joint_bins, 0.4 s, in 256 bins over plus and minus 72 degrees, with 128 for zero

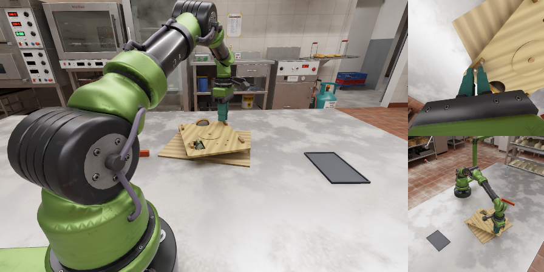R joints 27 58 10 52 -34 84 -102, 537 -217 59, 0 0 -100, -87 50 0, 11. Camera -174 -122 314, 90 -2 -43, -3 -100 -1

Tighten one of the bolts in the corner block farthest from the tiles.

133 128 138 130 120 127 71 31
